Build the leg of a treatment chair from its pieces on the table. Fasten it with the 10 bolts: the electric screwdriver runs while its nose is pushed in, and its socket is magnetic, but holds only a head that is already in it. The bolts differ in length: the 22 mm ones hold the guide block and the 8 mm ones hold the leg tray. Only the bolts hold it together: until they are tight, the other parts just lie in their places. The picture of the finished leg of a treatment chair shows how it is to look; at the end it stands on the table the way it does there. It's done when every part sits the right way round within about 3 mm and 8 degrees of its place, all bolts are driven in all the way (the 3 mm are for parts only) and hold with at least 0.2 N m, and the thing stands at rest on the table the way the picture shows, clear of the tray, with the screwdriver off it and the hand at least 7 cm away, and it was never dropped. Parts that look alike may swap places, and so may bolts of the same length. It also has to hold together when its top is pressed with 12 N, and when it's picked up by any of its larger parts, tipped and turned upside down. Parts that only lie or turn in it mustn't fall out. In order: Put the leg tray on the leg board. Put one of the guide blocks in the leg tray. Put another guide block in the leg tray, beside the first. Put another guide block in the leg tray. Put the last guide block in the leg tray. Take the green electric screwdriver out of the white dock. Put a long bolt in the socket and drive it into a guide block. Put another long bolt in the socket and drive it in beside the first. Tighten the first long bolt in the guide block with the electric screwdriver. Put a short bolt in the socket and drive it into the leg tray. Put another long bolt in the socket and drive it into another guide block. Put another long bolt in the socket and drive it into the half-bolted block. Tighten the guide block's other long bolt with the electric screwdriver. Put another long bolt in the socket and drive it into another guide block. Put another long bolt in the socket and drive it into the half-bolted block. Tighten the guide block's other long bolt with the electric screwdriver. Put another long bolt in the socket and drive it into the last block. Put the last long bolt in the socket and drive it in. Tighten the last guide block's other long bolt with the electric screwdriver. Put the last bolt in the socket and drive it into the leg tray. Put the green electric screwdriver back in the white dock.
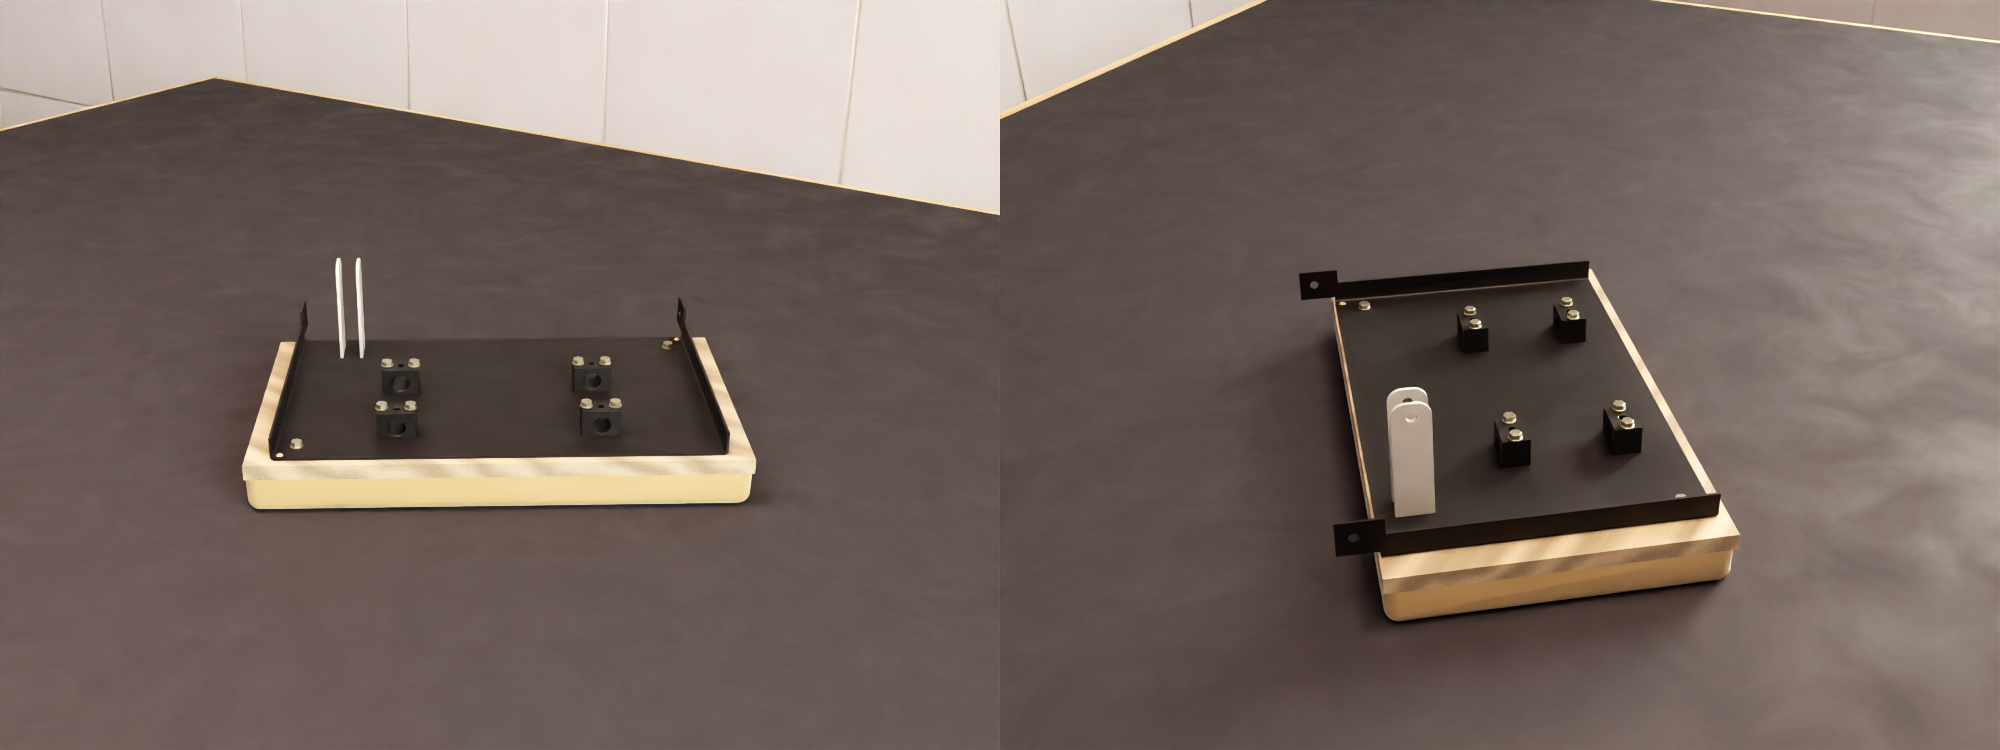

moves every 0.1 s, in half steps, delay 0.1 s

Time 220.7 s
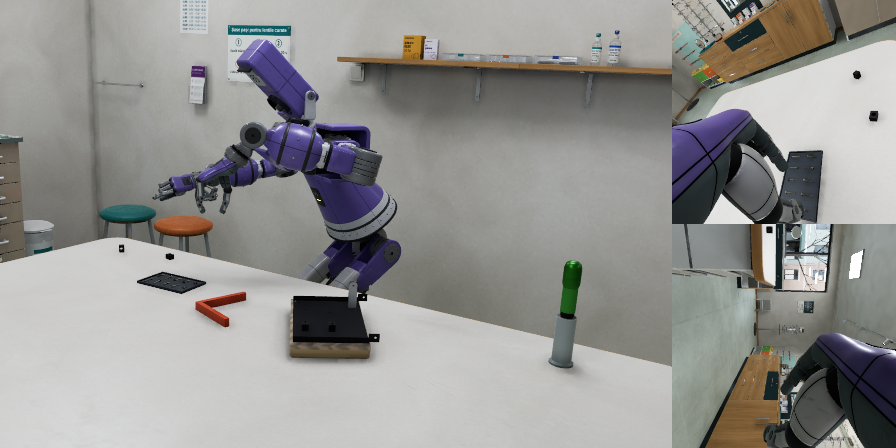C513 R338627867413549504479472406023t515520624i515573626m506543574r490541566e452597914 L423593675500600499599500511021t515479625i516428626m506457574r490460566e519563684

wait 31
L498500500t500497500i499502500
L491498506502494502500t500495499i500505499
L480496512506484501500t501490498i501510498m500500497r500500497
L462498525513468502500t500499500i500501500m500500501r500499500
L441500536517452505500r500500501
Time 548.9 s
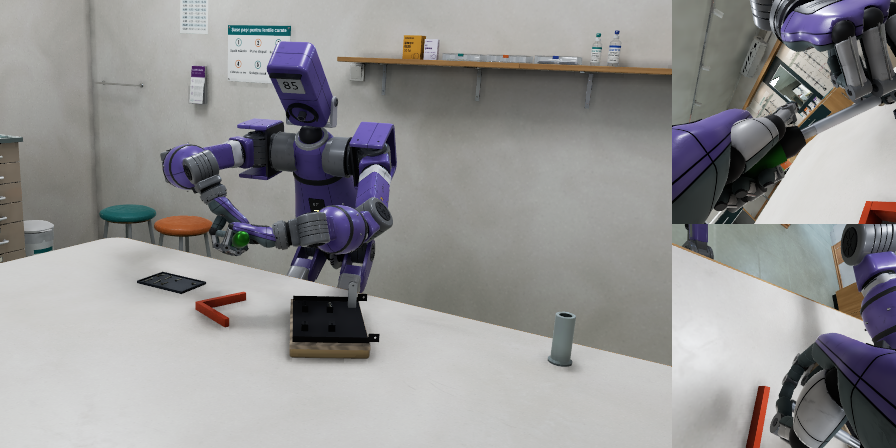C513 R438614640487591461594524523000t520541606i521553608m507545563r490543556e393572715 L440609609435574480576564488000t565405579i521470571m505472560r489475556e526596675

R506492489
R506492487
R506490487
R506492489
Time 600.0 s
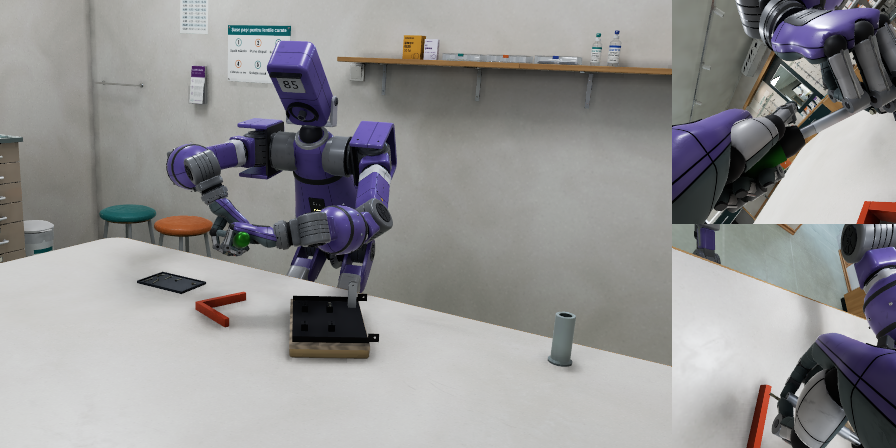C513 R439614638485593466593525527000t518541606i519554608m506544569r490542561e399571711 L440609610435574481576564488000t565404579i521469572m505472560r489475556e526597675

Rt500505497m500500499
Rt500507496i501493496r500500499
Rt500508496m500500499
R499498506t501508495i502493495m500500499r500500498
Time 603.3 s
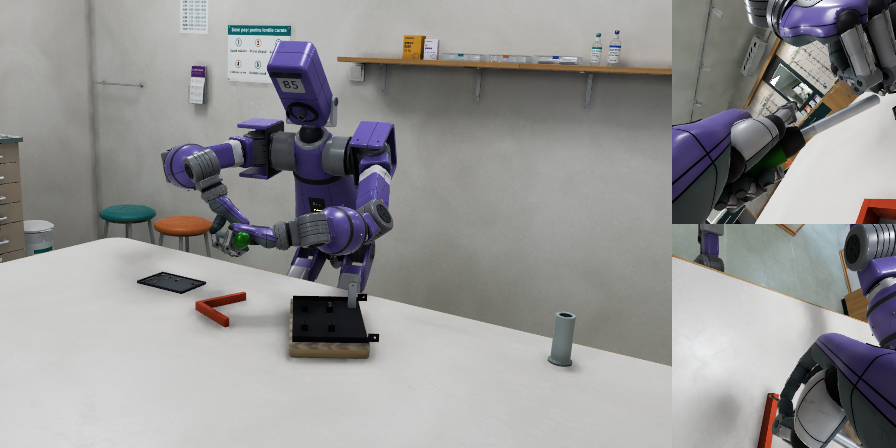C513 R437615643485593466593525527000t518541606i519553608m507544568r490542560e393572715 L440610609436574479576563488000t565404579i521469572m505472560r489475555e526598676

hold
Rt500502499
R500500500
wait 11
Ri500498499
hold
hold
hold
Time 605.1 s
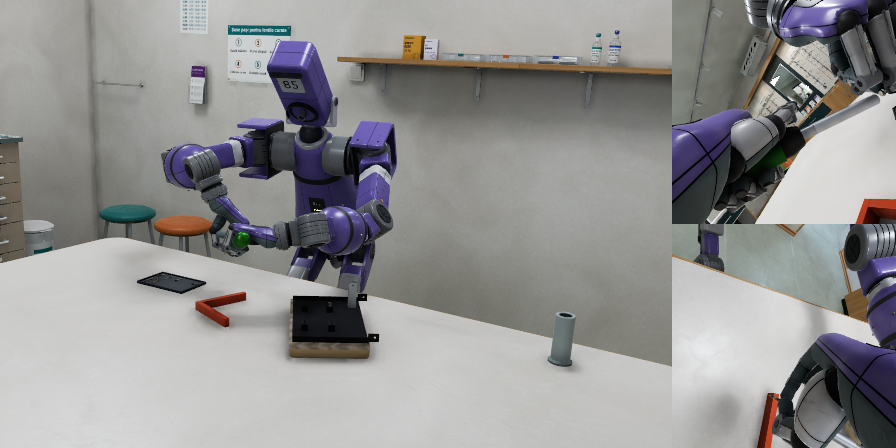C513 R437615643485593466593525527000t518541606i519554608m507544568r490542560e393572715 L440610609436574479576563488000t565404579i521469572m505472560r489475555e526598676

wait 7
R500500500496498499500t500505498i501495498m500500501r500499501
R501500496489496498500t501509495i502492495m500500499r500500499
R501502494485496496500t501512493i502489493m500500498r500501498
R503500493485496496500m500500497r500501497
R503498493487496498500m500500497r500501497
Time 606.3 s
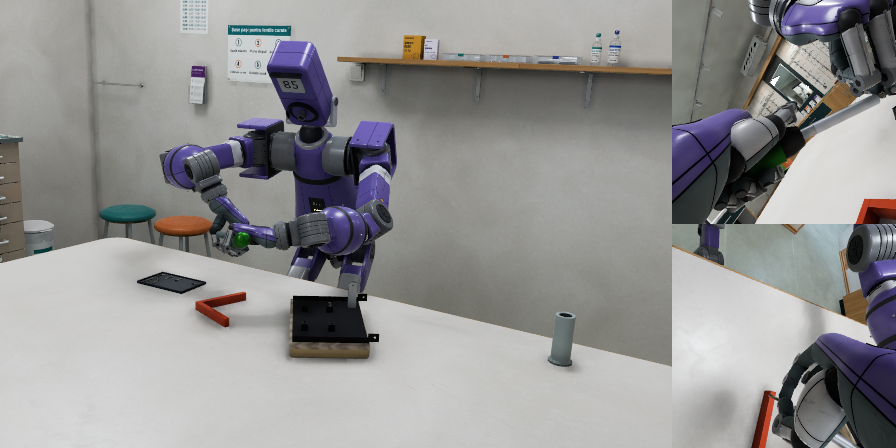C513 R438615642487590459593526527000t518541606i521553608m507544567r490542559e391574717 L440610609436574479576563488000t565404579i521469572m505472560r489475555e526598676

R505496491
R504496489m500501498
R506496489
R506496489
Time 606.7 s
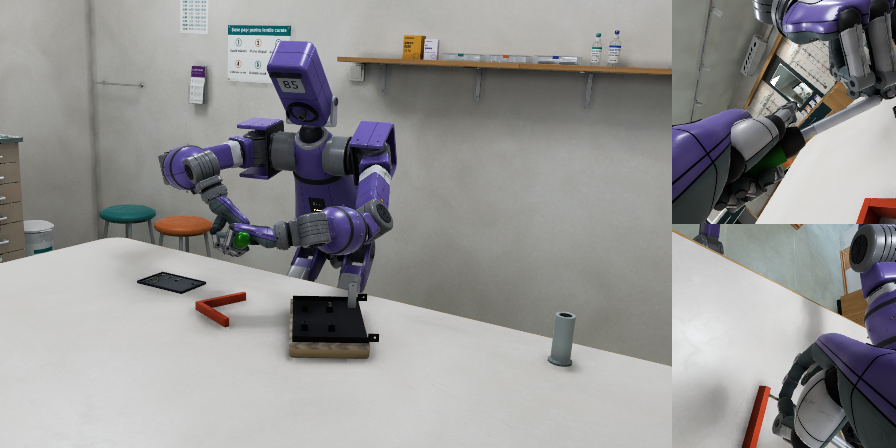C513 R438614640488589455592527527000t518541606i520553608m507545564r490543556e392574717 L440609609436574479576563488000t565405579i521470572m505472560r489475555e526597675

R506494489
R506492487e510488490
R506492487
R504494489
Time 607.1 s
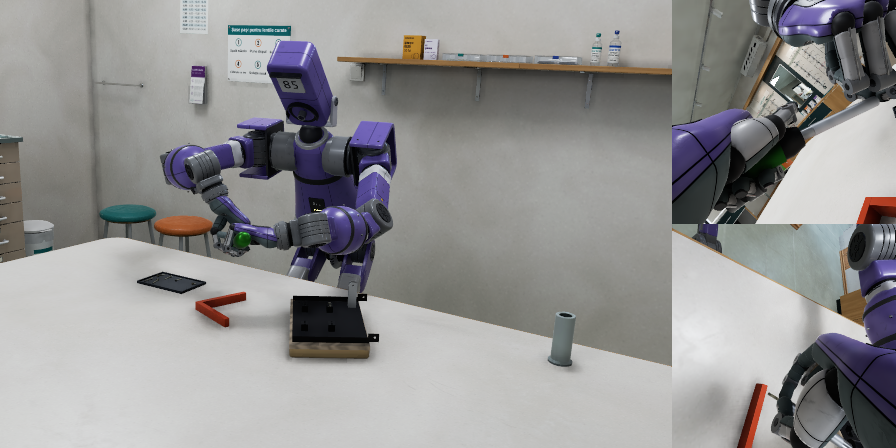C513 R439614639488589455592527527000t520542606i520553608m507545563r490543556e393572716 L440609609436573479576563487000t565405579i521470572m505472560r489475555e526597675

R503496491t499510493
R501498496t499508495i500492495
R500500500t498505497i500494497m500499501r500500501
R499502506t498503498i500496498m500499502r500499502
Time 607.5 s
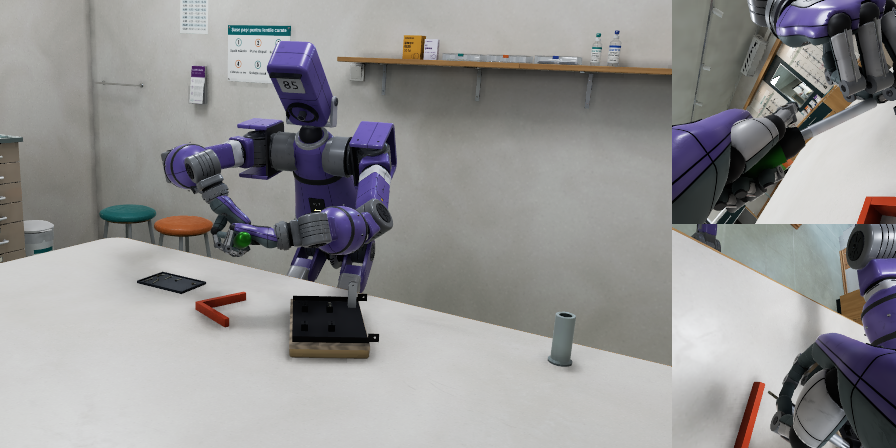C513 R439614638488588455592527527000t519542606i519553608m507545563r490543556e393572716 L440609608436574479576563488000t565405579i521470572m505472560r489475555e526597675

R497502509m500499504r500499503
R497504507r500499503
R498502502m500500503
hold
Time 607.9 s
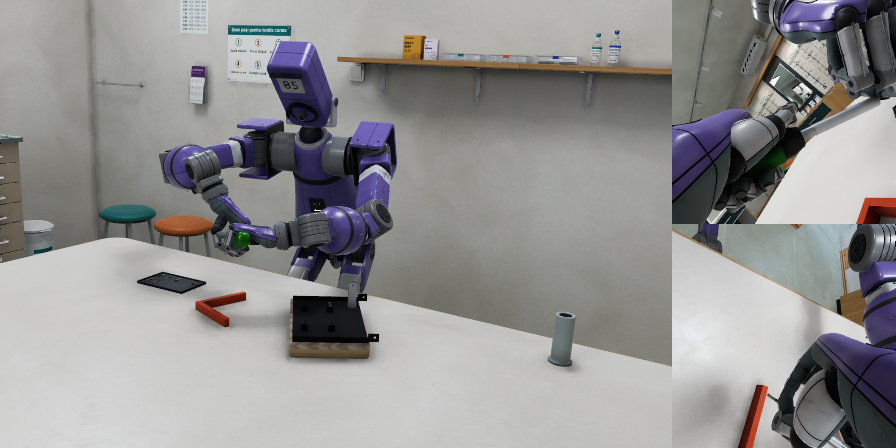C513 R439614640488588455592527527000t519543605i519552607m507544567r490542560e391573717 L440610609436574479576563487000t565405579i521470572m505472560r489475555e526598675

R500502498t499503499i501496498
R500500500t499504498i501495497m500500499 L500498500
Rr500500499
Rt499505498i501494497
Rt500506497i501494496m500500499
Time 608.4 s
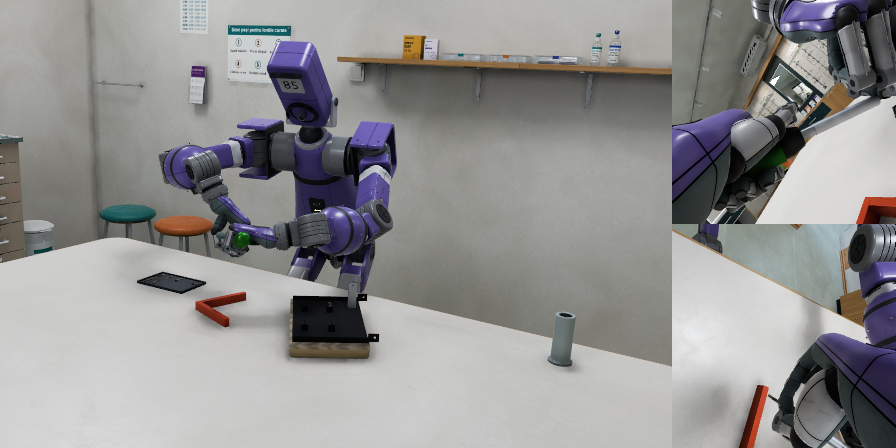C513 R439614640488588455592527527000t519544605i519552607m507544567r490541560e391573717 L440610609436573479576563487000t565405579i521470572m505472560r489475555e526598675

Ri501493496m500500498r500501499
Rt500507496i502492495r500501498
R500498500t500508496
Rt500508495i502491494m500501499
Rt500509495i502490494m500501498r500500499
R501498496t500510494
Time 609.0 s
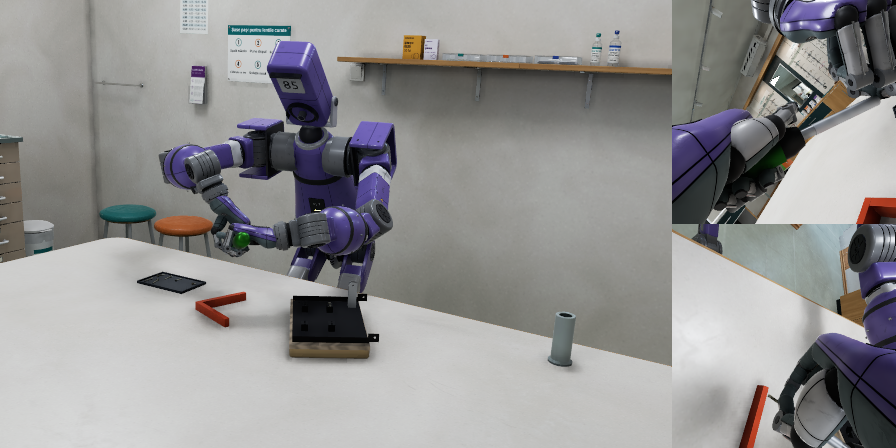C513 R439614640488588455592527527000t519544605i519552607m507545565r490542557e391573717 L440610609436573479576563487000t565405579i521470572m505472560r489475555e526598675

R503496491r500501499
Rt500507496i501492495
R500500500t500505498i501494497m500500501r500500501
R499502504t499504498i500495497m500499502r500499502
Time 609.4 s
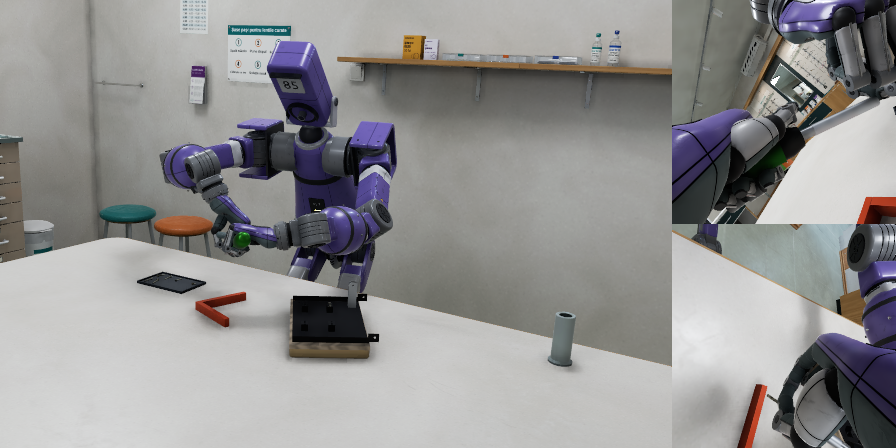C513 R439613640488588455592526527000t520544606i522551607m507545563r490543556e392573716 L440610609436574479576563488000t565405579i521470572m505472560r489475555e526597675

R499506504m500499503
Rr500499502
R500500500t499505497i500494497
Ri500494496
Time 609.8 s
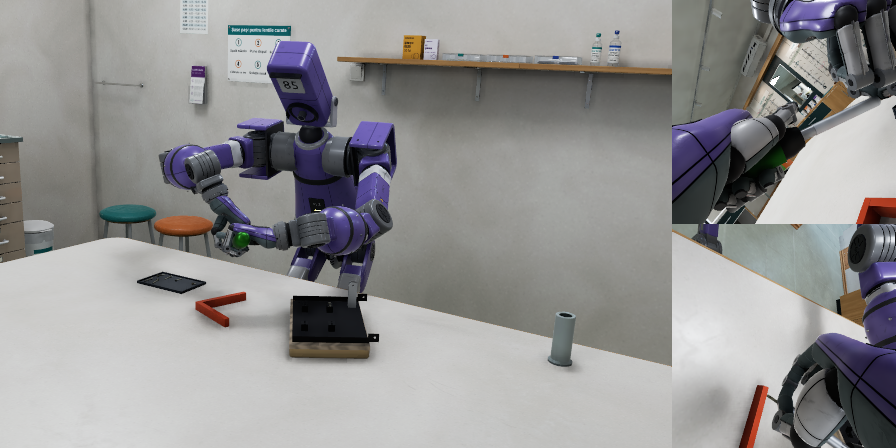C513 R439614640488588455592527527000t519544606i520551608m507544566r490542559e391573717 L440610609436573479576563487000t565405579i521470572m505472560r489475555e526598675

Rt499506496
Rt500506496i501493496r500500499
Rt501507496i502492495m500500499
R500502498
Rt500502498i501497497m499500502r500500502
R500502500t499494500i499505499m499501504r500499505
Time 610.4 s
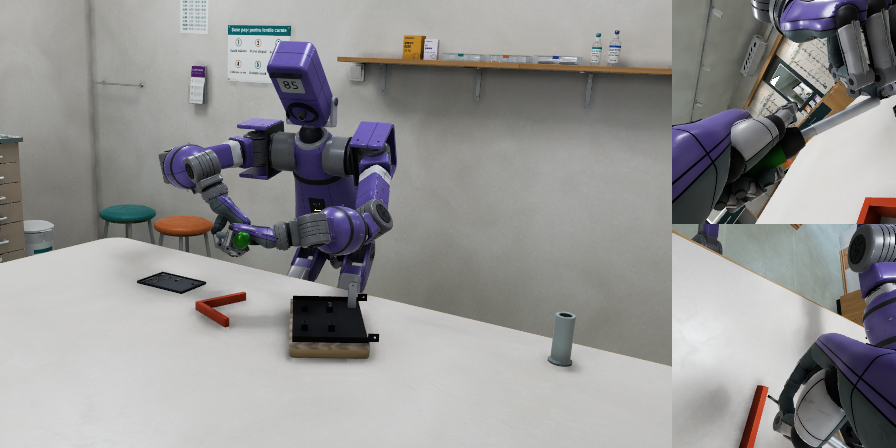C513 R438614640488588455592527527000t518544606i519551608m507544566r490542559e391573717 L440610609436574479576563487000t565405579i521470572m505472560r489475555e526598675

Rt499488501i499510500m500500504r500498507
Ri499510501m500500502r500499505
Rt499491502m500500502
Rt500496500m500500502
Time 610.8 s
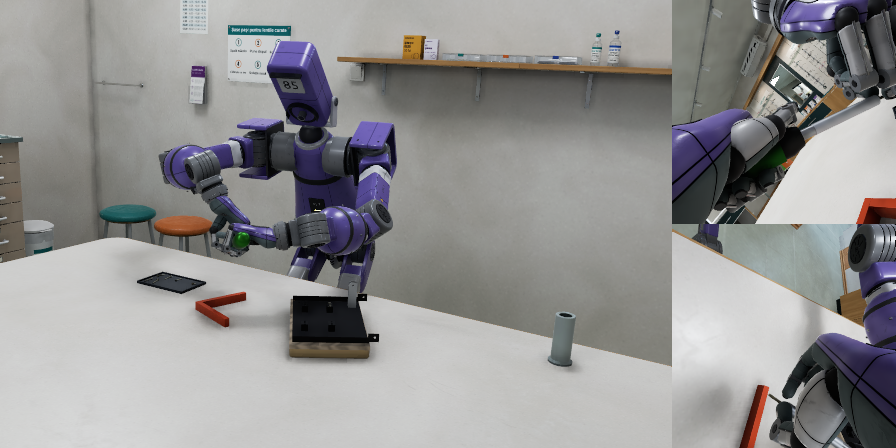C513 R438614640488588455592527527004t518533606i518561608m506544570r490540566e391573717 L440610609436573479576563487000t565405579i521470572m505472560r489475555e526598675

Rt500499500m500500502
Rm500500502
R500500502t500501500m500500503
R499498506m500500502
R500492510
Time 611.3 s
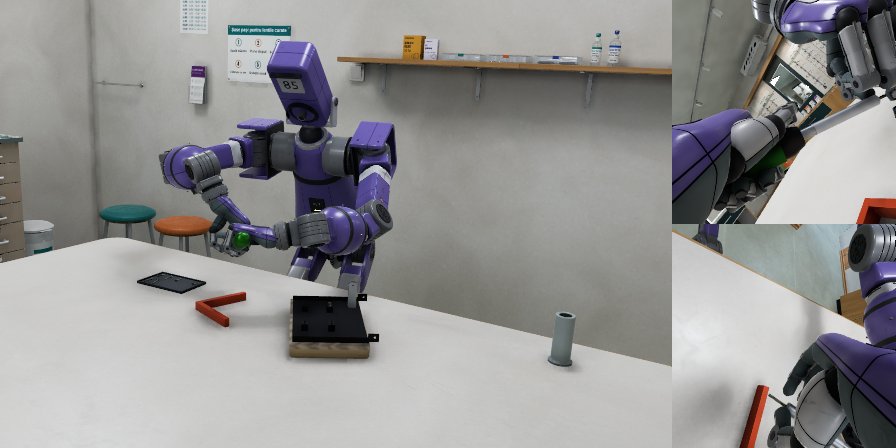C513 R439614641488588455592527527006t517532607i518562608m506544574r490540566e391573717 L440610609436574479576563488000t565405579i521470572m505472560r489475555e526598675

R500486510
R501486508
R501490506
hold
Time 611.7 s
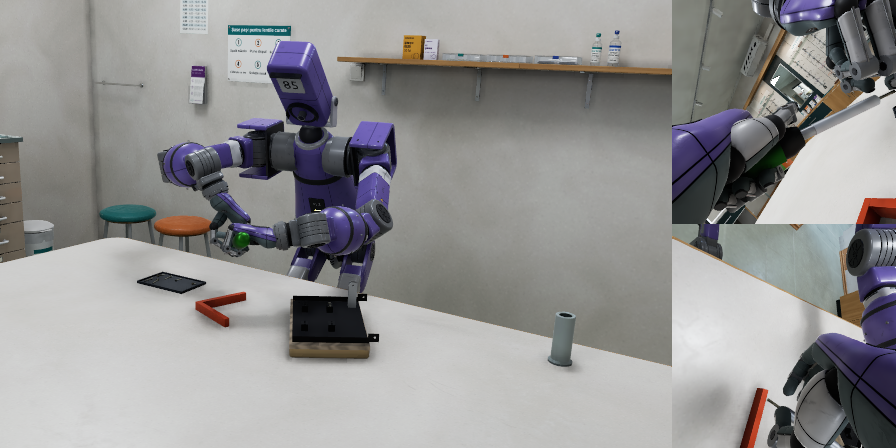C513 R439612642488588455592527527006t518532607i518562608m506544574r490540566e390572718 L440610609436574479576563488000t565405579i521470572m505472560r489475555e526598675

R500498502
hold
hold
hold
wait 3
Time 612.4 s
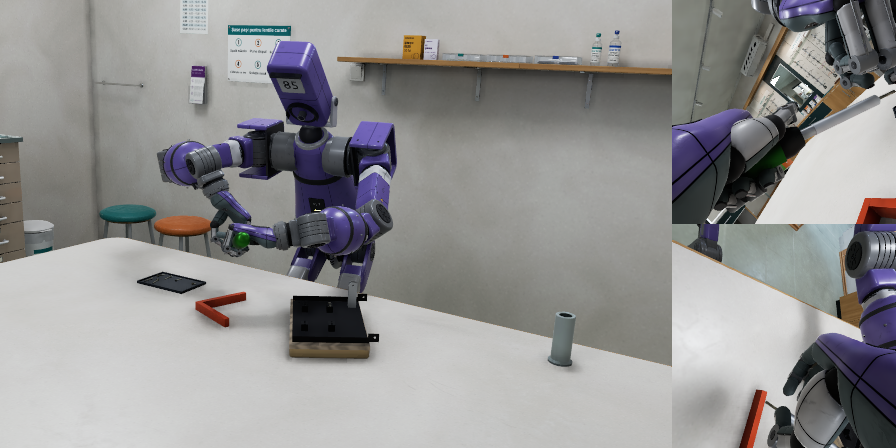C513 R439612643488588455592527527006t518532607i518562608m506544574r490540566e390572718 L440610609436574479576563488000t565405579i521470572m505472560r489475555e526598675

hold
hold
hold
hold
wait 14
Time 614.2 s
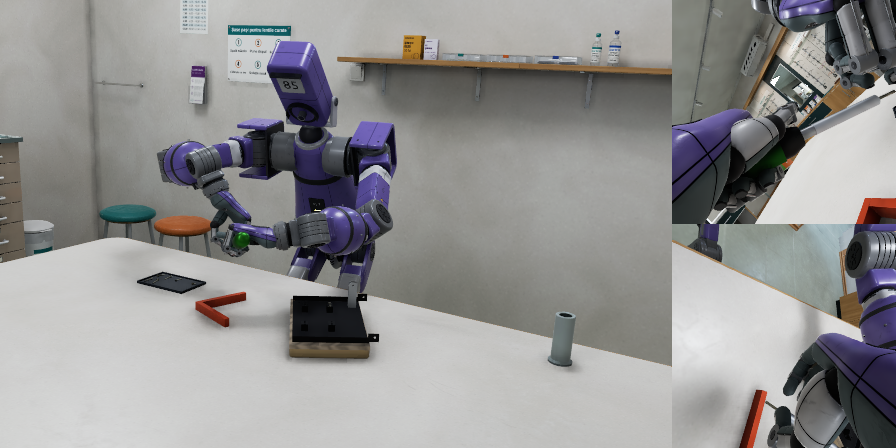C513 R439612643488588455592527527006t518532607i518562608m506544574r490540566e390572718 L440610609436574479576563488000t565405579i521470572m505472560r489475555e526598675

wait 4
R496498503502502500500 L502496498
R489498506504508497500t500501500i500498500 L503492493
R470500515511520494500t500502499i500498499 L512474486498498498500
R451504523521532490500t500504498i500495498m500500497r500500498 L519456479493496497500
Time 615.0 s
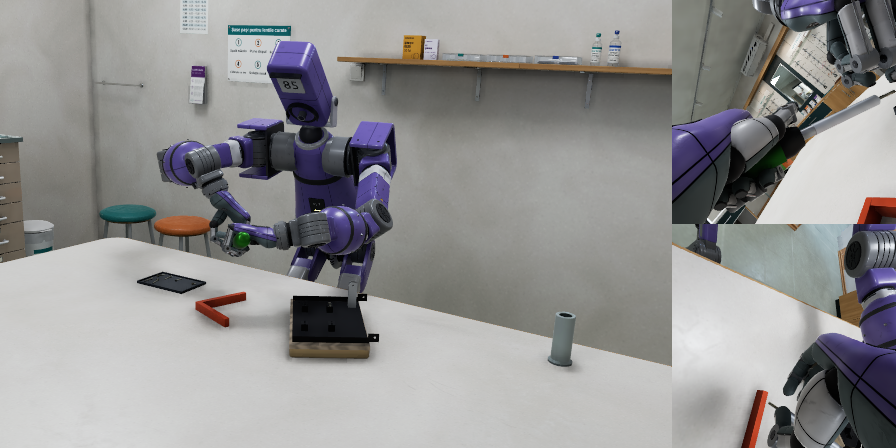C513 R437611644487589457594525524005t518532607i518561608m506544574r490540566e388572720 L440609608436574479576563488000t565405579i521470572m505472560r489475555e526596675

R430510530526542485500t501505498i501495498r500500497 L536436474487490494500
R417518536529548481500t500500501i500501501m500500501r500500501e455508546 L552428471482482491500
R409528540529550477500m500500502r500500502 L567422466478478490500
R407534540526550475500 L577426463475474486500
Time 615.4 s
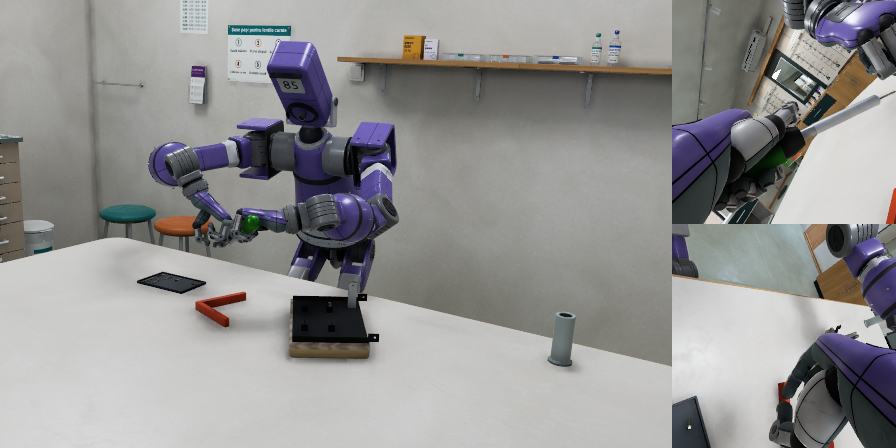C513 R422614651488597478599512498001t518535606i519559607m506544573r490540565e380574729 L449596602441573466580559489000t565405579i521470572m505472560r489475555e534592673

R413546539522546476500m500500501 L583440462473472484500
R421554536518540477500t500499500 L587450461470470481500
R440560529513532482500 L589462463470470479500e568476507
R457560522510522486500e484524535 L593466460472468476500
